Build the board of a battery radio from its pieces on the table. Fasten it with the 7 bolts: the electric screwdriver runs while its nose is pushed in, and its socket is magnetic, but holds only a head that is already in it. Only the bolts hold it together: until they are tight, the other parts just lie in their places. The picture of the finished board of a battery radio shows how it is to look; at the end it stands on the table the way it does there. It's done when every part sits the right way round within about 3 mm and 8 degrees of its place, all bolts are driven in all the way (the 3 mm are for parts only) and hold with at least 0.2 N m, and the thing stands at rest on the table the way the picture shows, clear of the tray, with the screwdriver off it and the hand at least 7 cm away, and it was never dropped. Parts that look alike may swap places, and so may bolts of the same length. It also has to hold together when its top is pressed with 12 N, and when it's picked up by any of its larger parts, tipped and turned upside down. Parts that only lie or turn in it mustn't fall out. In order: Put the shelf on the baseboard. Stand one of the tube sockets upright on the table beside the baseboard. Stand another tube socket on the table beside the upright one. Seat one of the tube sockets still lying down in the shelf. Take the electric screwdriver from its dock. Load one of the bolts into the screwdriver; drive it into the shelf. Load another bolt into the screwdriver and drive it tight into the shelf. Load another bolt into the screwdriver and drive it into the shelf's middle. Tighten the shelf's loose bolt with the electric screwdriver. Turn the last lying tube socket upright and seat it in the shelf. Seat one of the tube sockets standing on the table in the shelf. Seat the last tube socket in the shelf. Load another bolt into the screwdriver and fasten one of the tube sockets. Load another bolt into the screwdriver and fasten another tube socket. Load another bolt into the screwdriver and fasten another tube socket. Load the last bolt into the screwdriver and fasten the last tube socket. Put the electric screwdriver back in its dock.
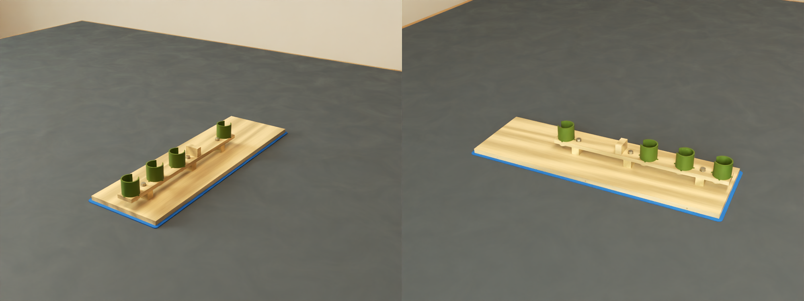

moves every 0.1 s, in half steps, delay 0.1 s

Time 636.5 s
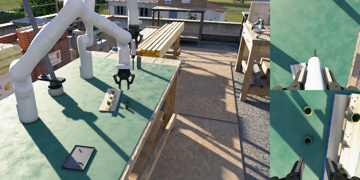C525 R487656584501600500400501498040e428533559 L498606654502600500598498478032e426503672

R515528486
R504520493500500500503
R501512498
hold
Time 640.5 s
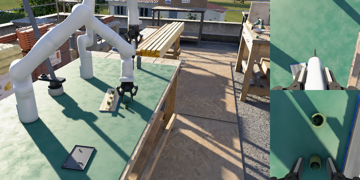C525 R490671581502600501400502496043e434540559 L498606654502600500598498478032e426503672

R500500500500500500460
hold
R500500500500500500478
hold
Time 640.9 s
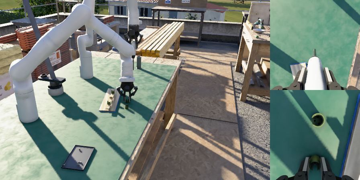C525 R490671581502600501400502496019e434540559 L498607654502600500598498478032e426503672

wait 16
R499494502
R499488502
R496474501
R488464498500502500500
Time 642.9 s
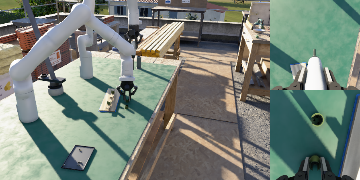C525 R490669581502600501400502496019e433538559 L498607654502600500598498478032e426503672

R472452497500504500500
R454448493499506502500e458452486
R434452489500508500500
R422462482500510500500
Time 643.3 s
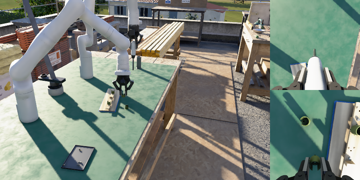C525 R481658579502600501400502501019e424528556 L498607654502600500598498478032e426503672

R419480484499510502500
R429496485499508502500
R448514491499506502500
R468524496
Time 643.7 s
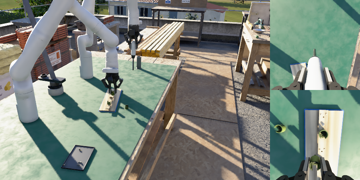C525 R466657577502600501400502507019e415521555 L498607654502600500598498478032e426503672

R484530497
R492530497
R498524499
R500516500
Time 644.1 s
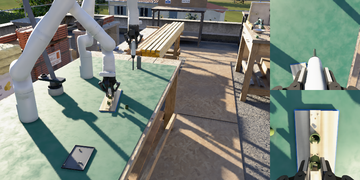C525 R464663576501600500400501507019e417523556 L498607654502600500598498478032e426503672

R500508500
hold
R500500500
hold
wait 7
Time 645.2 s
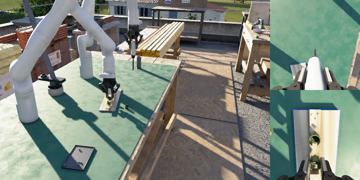C525 R464664576501600500400501507019e417523557 L498607654502600500598498478032e426503672

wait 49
R500502500
R503506499
R503508499
R502508501
R500508500
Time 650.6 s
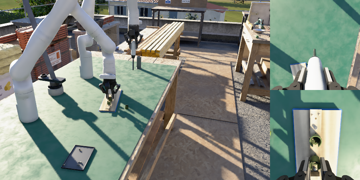C525 R464665576501600500400501507019e418524557 L498607654502600500598498478032e426503672

R500508500
R500500500
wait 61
R500504500
R498504499
hold
R497504497
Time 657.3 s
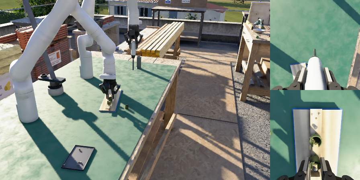C525 R464666576501600500400501507019e418524557 L498606654502600500598498478032e426503672

hold
hold
hold
hold
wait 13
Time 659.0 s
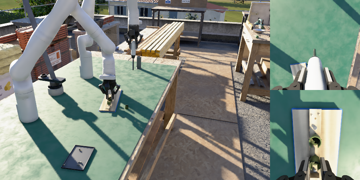C525 R464666576501600501400501507019e419524557 L498607654502600500598498478032e426503672

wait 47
R501500498500502500514
R501500498500502500513
R501500498498500499500
hold
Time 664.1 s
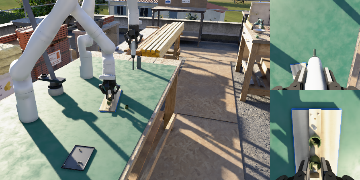C525 R464666575501600501400501508034e418524557 L498607654502600500598498478032e426503672

hold
hold
hold
hold
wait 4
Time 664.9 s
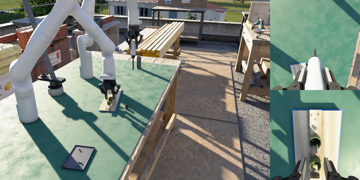C525 R464666576501600500400501507033e418524557 L498607654502600500598498478032e426503672

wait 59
R500496500
R500488500
R502476501500498500500
R502468501500496500500
R505466497500490500500
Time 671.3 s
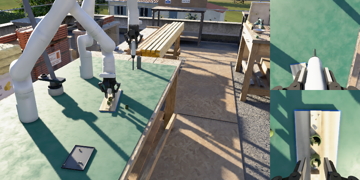C525 R464661576502600500400502506033e416522556 L498607654502600500598498478032e426503672

R510466495500480500505
R518472491500468500500
R520478490500460500504
R523484487500456500500
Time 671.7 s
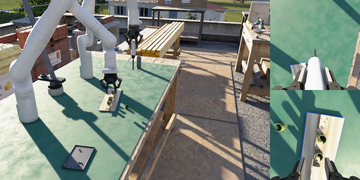C525 R467655574502600500401502484037e415520552 L498607654502600500598498478032e426503672

R525484487500452500500
R526486485499452502500
R525484487499452502504
R526486485500452500500
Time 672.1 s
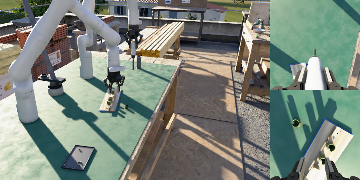C525 R472652571501600500413501451037e418521546 L498606654502600500598498478032e426503672

R523488487502450501500
R524494485500452500500
R525500487500452500500
R525506489500452500500
